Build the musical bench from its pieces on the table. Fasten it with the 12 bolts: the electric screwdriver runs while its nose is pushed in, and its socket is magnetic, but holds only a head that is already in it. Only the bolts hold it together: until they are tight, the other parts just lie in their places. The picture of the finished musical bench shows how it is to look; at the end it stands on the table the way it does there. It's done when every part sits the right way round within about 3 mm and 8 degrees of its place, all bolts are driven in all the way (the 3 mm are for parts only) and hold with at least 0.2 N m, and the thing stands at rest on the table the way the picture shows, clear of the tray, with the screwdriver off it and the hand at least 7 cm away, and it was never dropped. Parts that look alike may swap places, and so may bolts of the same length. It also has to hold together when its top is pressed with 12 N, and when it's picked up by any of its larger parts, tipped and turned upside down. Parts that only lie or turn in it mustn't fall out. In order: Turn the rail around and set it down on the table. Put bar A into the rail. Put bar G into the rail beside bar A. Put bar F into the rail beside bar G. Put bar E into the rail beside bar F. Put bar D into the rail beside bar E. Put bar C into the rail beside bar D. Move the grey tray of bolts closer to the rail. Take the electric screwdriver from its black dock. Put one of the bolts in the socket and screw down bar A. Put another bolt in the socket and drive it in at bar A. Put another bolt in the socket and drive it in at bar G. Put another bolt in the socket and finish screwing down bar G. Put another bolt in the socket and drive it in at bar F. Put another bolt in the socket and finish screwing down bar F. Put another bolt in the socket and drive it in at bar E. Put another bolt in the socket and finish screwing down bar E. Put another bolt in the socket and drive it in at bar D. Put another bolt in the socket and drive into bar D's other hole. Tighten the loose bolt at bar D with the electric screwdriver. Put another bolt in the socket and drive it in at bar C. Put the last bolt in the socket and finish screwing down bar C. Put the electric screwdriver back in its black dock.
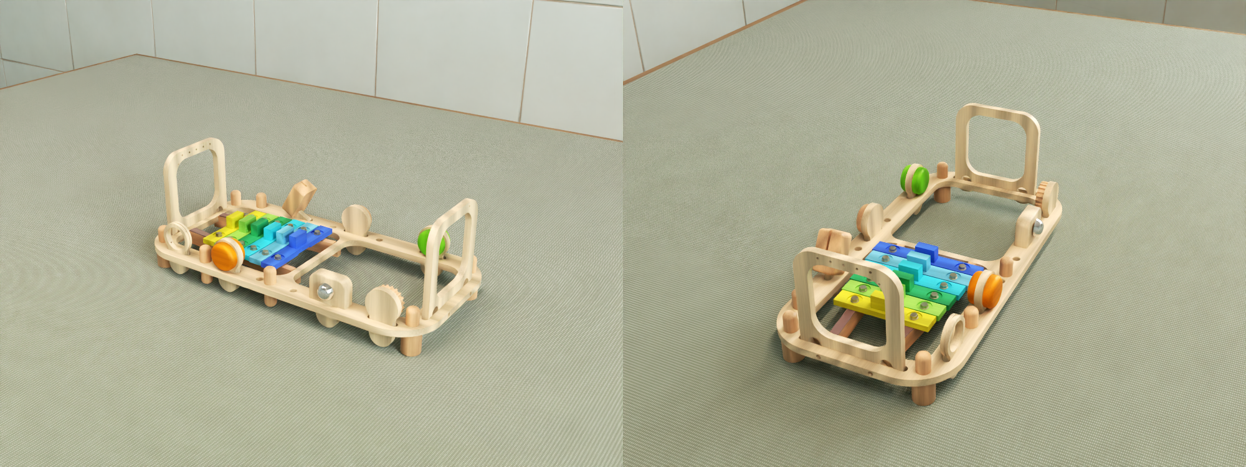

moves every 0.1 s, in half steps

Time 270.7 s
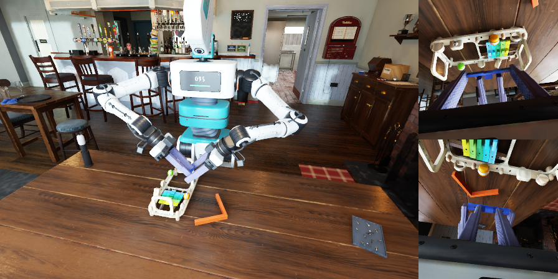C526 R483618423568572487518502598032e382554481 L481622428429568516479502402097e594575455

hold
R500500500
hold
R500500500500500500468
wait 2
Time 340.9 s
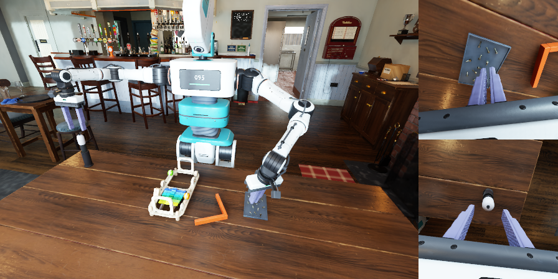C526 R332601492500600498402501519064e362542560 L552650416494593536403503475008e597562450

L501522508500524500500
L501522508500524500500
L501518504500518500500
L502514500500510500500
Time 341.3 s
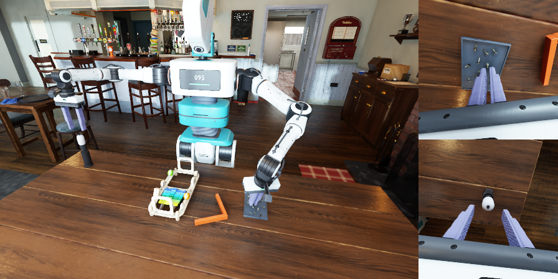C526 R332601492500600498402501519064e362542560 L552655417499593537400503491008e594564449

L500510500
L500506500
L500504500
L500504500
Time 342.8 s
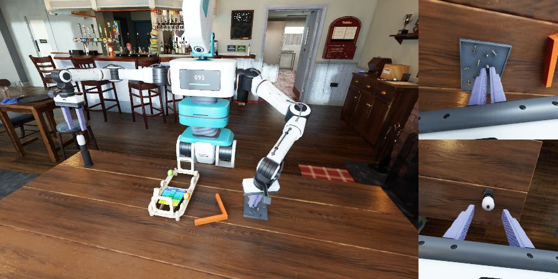C526 R332601492500600498402501519064e362542560 L552657418500593537400503491008e593565449

hold
hold
hold
hold
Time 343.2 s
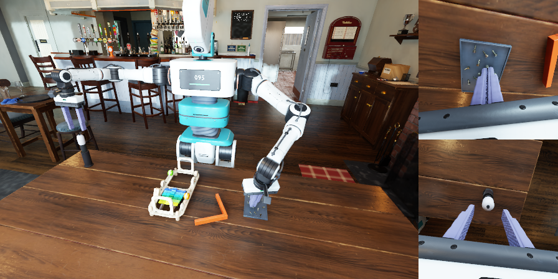C526 R332601492500600498402501519064e362542560 L552657418500593537400503491002e593565449

hold
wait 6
R500510498
R500528498
R500546498
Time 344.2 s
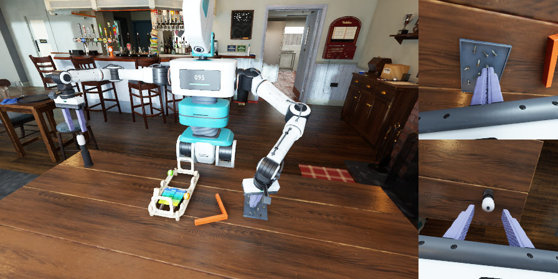C526 R332604491500600498402501519064e362542560 L552657418500593537400503491002e593565449

R500560498
R500570498
R502574500
R502570502
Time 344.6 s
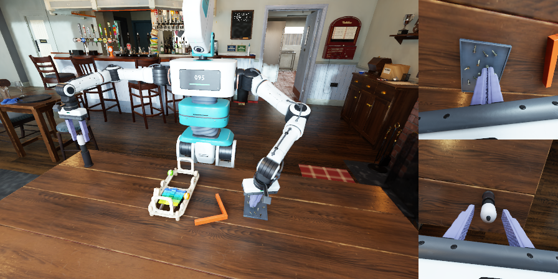C526 R332619491501600498402501520064e362541559 L552657418500593537400503491002e593565449

R500560500
R500544498
R500524498
R498514500
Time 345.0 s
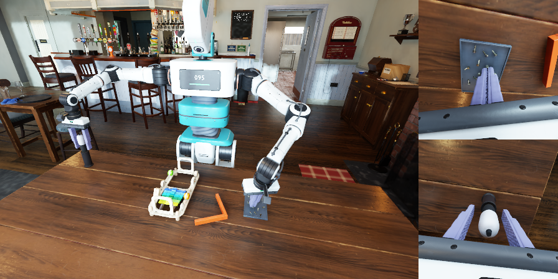C526 R332629491501600498402501520064e362541557 L552657418500593537400503491002e593565449

R498512500
R500508500
hold
hold
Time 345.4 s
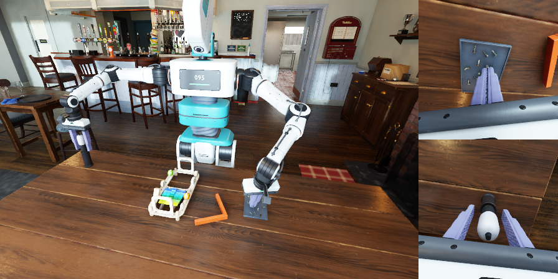C526 R332631491500600498402501520064e361541557 L552657418500593537400503491002e593565449

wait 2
R500500500500500500460
R500500500500500500460
R500500500500500500460
R500500500500500500460
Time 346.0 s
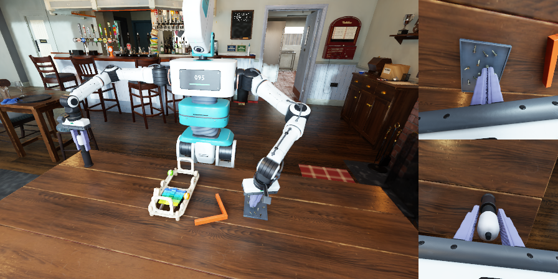C526 R332631491500600498402501520034e361541557 L552657418500593537400503491002e593565449

R500500500500500500490
R500500500500500500490
R500500500500500500490
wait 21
R500498500 L500502500
R500476500 L492486501
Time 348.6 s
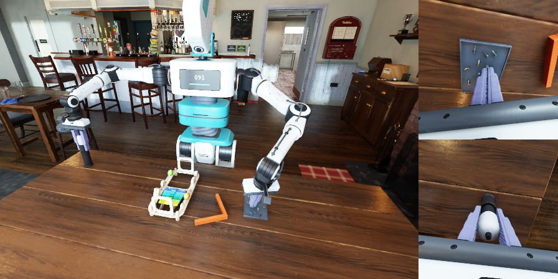C526 R332631491501600498402501520034e361541557 L552657418500593537400503491002e593565449

R502448498 L481464503e503480496
R502428498e504504513 L464442506
R502424498 L446434509
R500424498 L425444513
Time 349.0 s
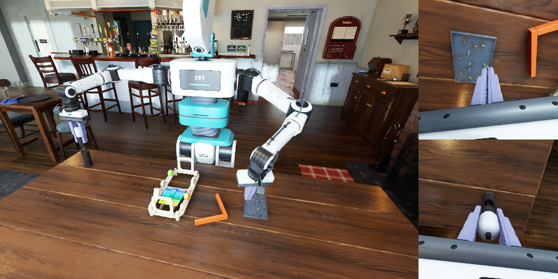C526 R332617491500600497402501520034e362542560 L544646419500593536400503491002e593561447

R501424496 L407460518e457488476
R505424495e499502496 L401472521
R511424494 L401474519e444498474
R524420488e496504487 L402476517493502503500
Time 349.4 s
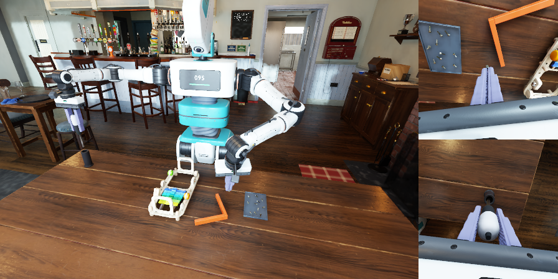C526 R333600490500600498402501520034e362541560 L523638423500593537400503491002e582560442

R538416478 L402480513483504505500
R554438471 L418490504461508512500
R570464459 L437488489436516519500
R579484457 L451488487423520521500
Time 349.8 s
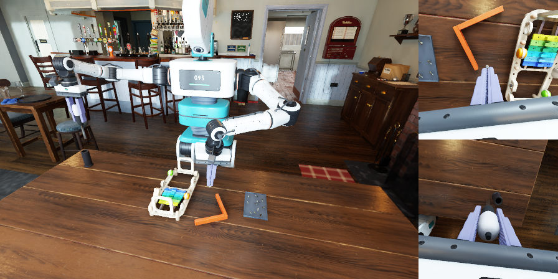C526 R345587484500600498402501520034e361540555 L504635423494600508400494500002e580559441

R581494457 L458486487422520517500e525488508
R579498455 L458484487423518513500
R577500455 L456480486422518507500
R579498455 L458480487422514505500
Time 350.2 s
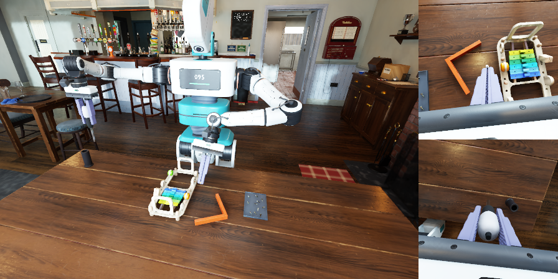C526 R362586474500600498402500520034e359538547 L495632419481586452403490520002e581560441

R585496454e495484448 L449472489424512503500
R589496453 L440468496429508500500
R590498451 L443472502454504498500
R592502449 L452482506482502499500
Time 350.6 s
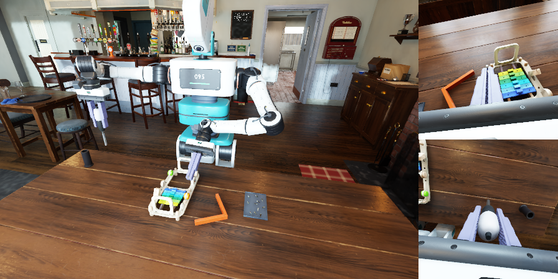C526 R382586463500600498402500520034e359535533 L482626417476554419404501529002e564571441

R594500447 L473490501
R594498447e516478418 L492496501
R592498449
R590496451
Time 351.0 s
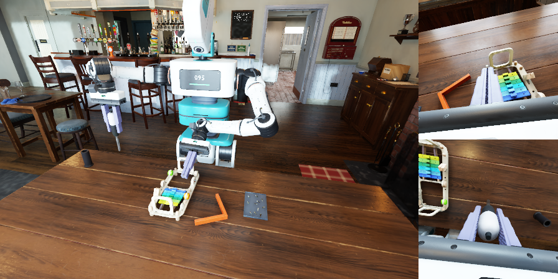C526 R403586451500600498402500520034e362531514 L479624418476553419404502529002e560572441

R590496451
R590498449 L500502500
R590498447
R588496448
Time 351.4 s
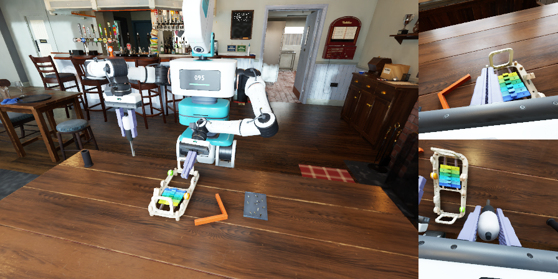C526 R423586440500600498402500520034e371528494 L479625418476553419404502529002e560572441

R588498450e557484427
R589500453
R591498453
R590496451
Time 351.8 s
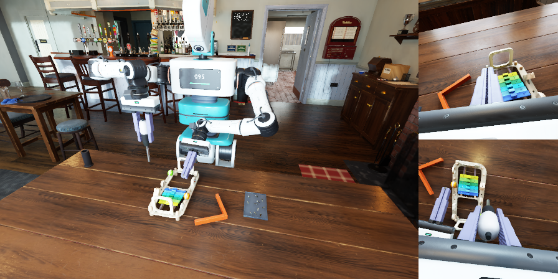C526 R443586429500600499402501520034e386525478 L479625418476553419404502529002e560571441

R590496449
R590498451e586492450
R590500451498498500500
R588498450
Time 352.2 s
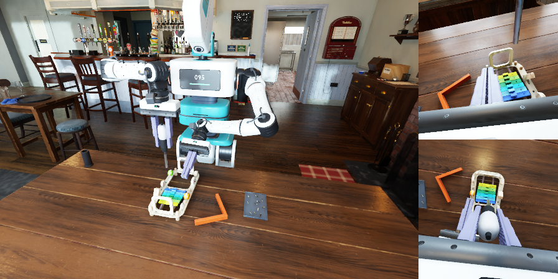C526 R463586417500600499402500519034e406524466 L479625418476553419404502529002e560572441

R572498458
R552498469
R529504487
R509512506
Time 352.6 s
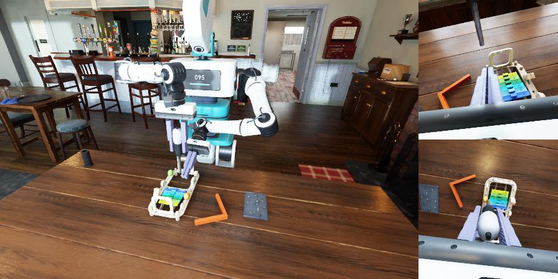C526 R476586411500600498402501519034e420525461 L479625418476553419404502529002e560572441

R502514514
R501514516e487500502
R503514517
R503514517
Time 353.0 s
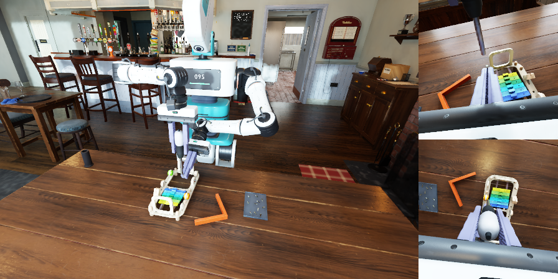C526 R477590414500600498402501519034e417526461 L479625418476553419404502529002e560571441

R500510510
hold
R500498500
hold
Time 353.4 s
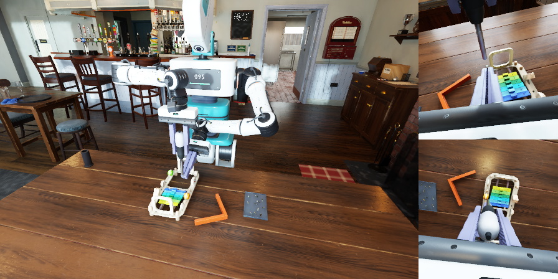C526 R477591415501600498402501519034e416527461 L479625418476553419404502529002e560571441

hold
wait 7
R500498502500492500500
R499500506500474500500
R501502508500460500500
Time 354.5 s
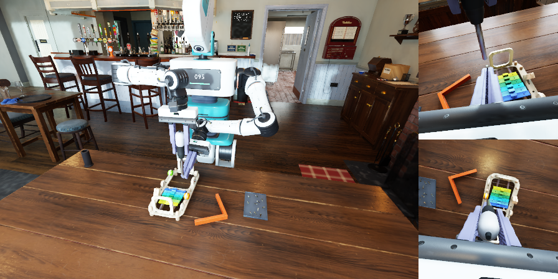C526 R477591416501600498400501510034e416527462 L479625418476553419404502529002e560571441

R501502508502454500500
R501502508502452500500
R502502511500452500500e496498501
R501502508500460500500
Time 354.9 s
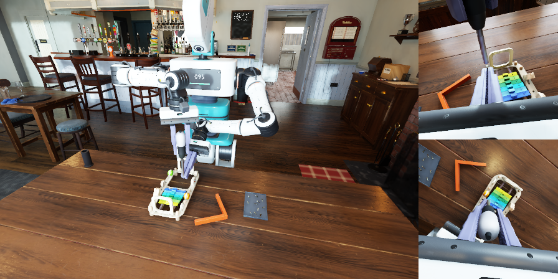C526 R477592418501600499404501473034e415528462 L479625418476553419404502529002e560571441

R499502504500478500500 L500498500
R500504502500492500500
R500502500
R500500500
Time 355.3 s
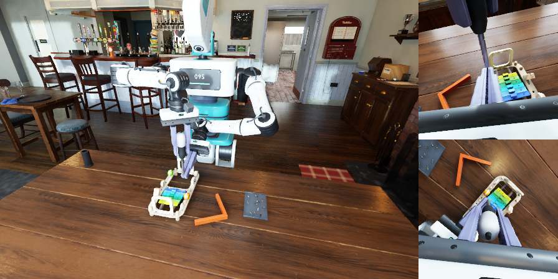C526 R477593419501600499407501463034e415529462 L479624418476553419404502529002e560571441

R500500500500500500500
R502502500
R502502500
R500502500
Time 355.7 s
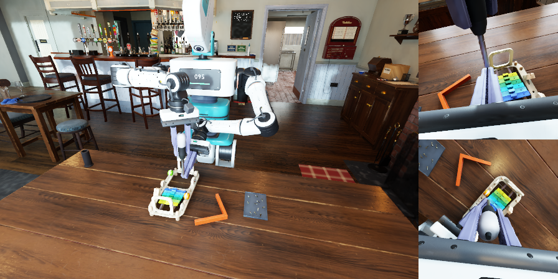C526 R477593419501600499407501463034e415529462 L479624418476553419404502529002e560571441

hold
hold
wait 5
R500500500500502500500
R500500500500508500500
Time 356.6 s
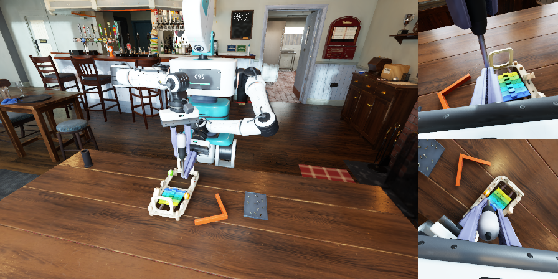C526 R477594419501600499407501464034e415529462 L479625418476553419404502529002e560571441

R500500500500514500500
R500500500500516500500
R500500500500516500500
R500500500500516500500
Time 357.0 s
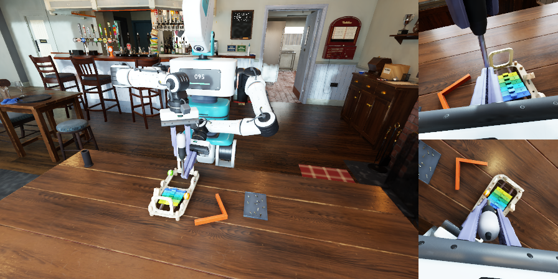C526 R477594419501600499403501476034e415529462 L479625418476553419404502529002e560571441

R500500500500516500500
R500500498500516500500
R500500498500516500500
R500500500500516500500
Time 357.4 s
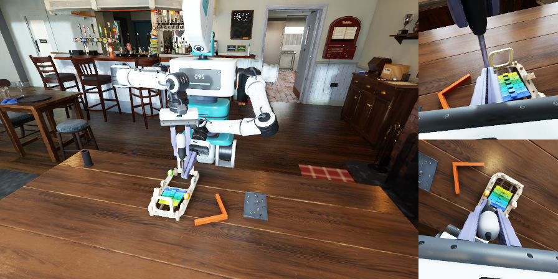C526 R477594418501600500401501488034e415529461 L479625418476553419404502529002e560571441

R500500500498514500500
R500500500498514500500
R500500500500510500500
R500500500500500500500
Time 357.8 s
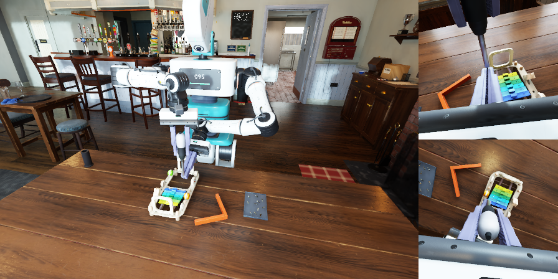C526 R477594418501600499400501496034e415529462 L479625418476553419404502529002e560571441

R500502500500492500500
R500502500500488500500e500494502
R500502500500490500500
hold
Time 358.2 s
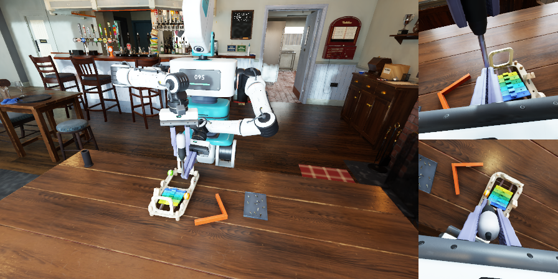C526 R477594418501600500401501489034e415529462 L479625418476554419404502529002e560572441

L500496500498500502500
hold
hold
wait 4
R500500500498506500500
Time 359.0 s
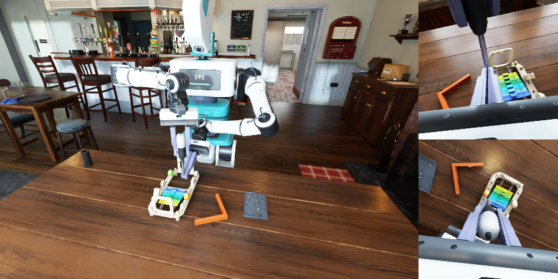C526 R477594418501600500401501489034e415528462 L479625418476553419404502529002e560572441

R500500500498512500500
R500500500500516500500
R500502500500516500500
R500502500500516500500
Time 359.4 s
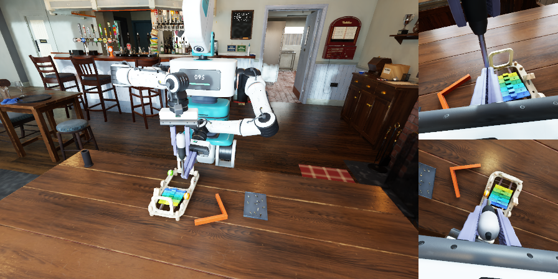C526 R477594418501600499400501500034e415528462 L479625418476553419404502529002e560572441

R500502500500516500500
R500502500500516500500
R500502500500516500500
R500502500500516500500
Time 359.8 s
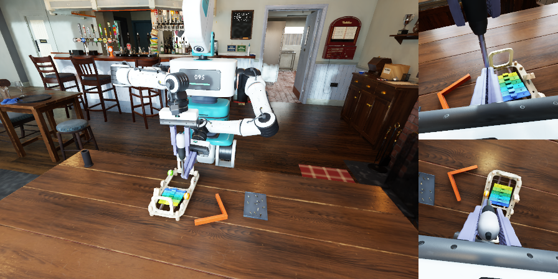C526 R477594418501600499401501513034e415528462 L479625418476553419404502529002e560572441

R500502500498514500500
R500502500498514500500
R500500500500516500500
R500502500500508500500
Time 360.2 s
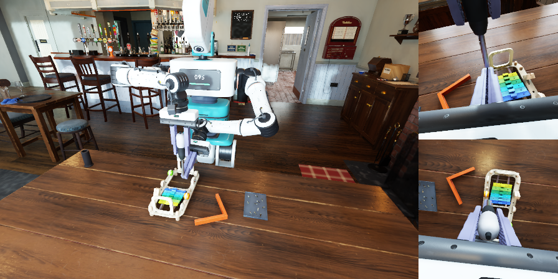C526 R477594418501600499403501524034e415528462 L479625418476553419404502529002e560572441

R500502500500494500500
R500502500500488500500
R500502500500488500500
hold
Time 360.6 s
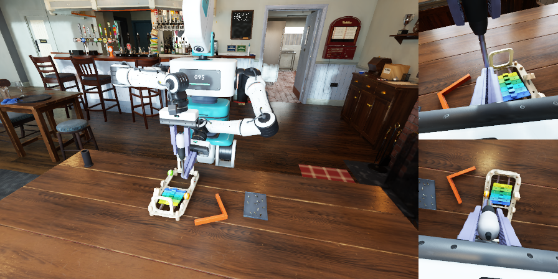C526 R477594418501600499402501518034e415529462 L479625418476553419404502529002e560572441

hold
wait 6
R500502500500504500500
R500500500500510500500
R500502500500514500500
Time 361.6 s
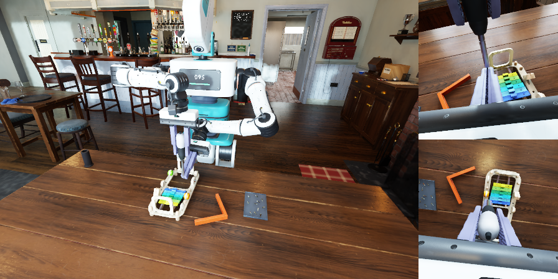C526 R477594418501600499402501522034e415529462 L479625418476553419404501529002e560572441

R500502500498516500500
R500502500498516500500
R500500500500516500500
R500500500500516500500e502492500
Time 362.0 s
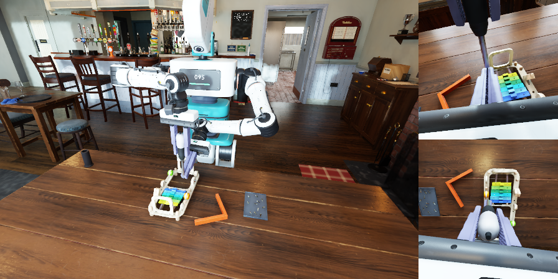C526 R477594418501600499406501533034e415529462 L479624418476553419404501529002e560572441

R500500500500514500500
R500498500500514500500
R500498500500516500500
R500500498500516500500
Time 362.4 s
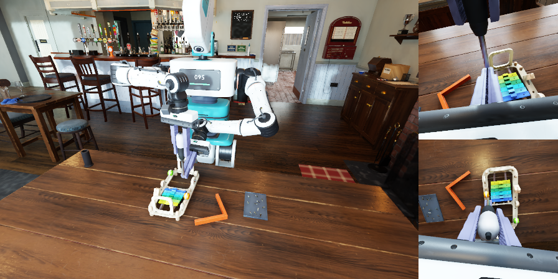C526 R477594418501600499410501544034e415528462 L479624418476553419404501529002e560572441

R500500498500516500500
R502500500
R502500502498496500500
R500500502498488500500
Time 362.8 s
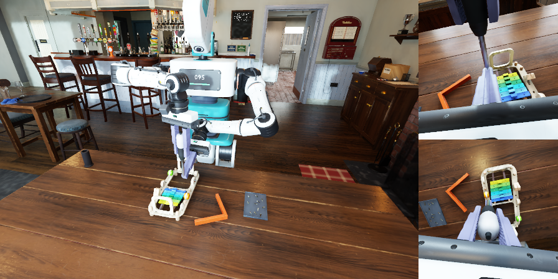C526 R477594418501600498413501549034e415528462 L479624418476553418404502529000e560572441

R500500500500488500500
R500500498500492500500
R500500500
hold
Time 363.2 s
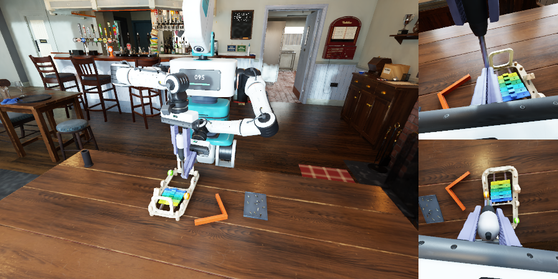C526 R477594418500600499410501544034e415528462 L479624418476553419404502529001e560572441

hold
hold
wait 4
R500500500500496500500
R500500500500494500500
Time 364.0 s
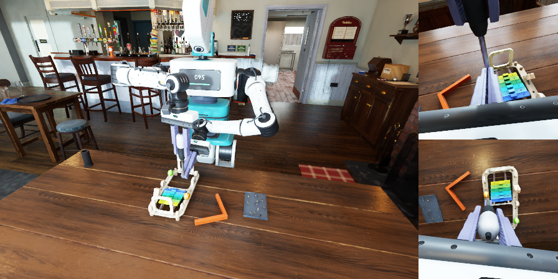C526 R477594418500600498410501543034e415528462 L479624418476553419404502529002e560572441

R500500500500504500500
R500500500500512500500
R500502500500504500500
R500502500500496500500
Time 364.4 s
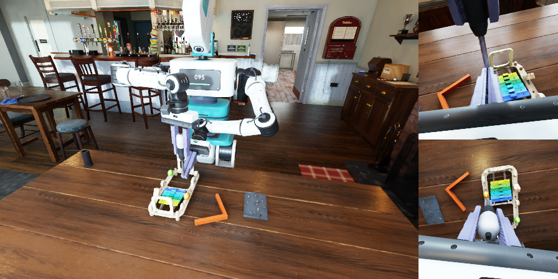C526 R477594418500600499411501545034e415528462 L479625418476553419404502529002e560572441

R500500500
hold
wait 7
R500500500500498500500
R500500502500490500500
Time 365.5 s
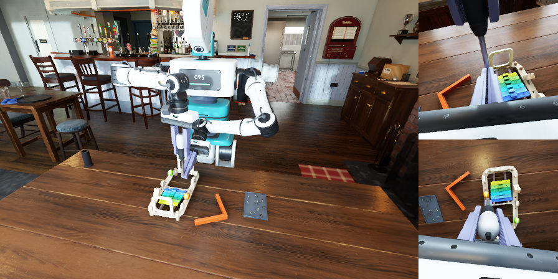C526 R477594418500600499410501544034e415528462 L479625418476553419404501529002e560572441

R500498502500482500500
R500498500500478500500
R500500500500478500500
R500500500500478500500e498496500
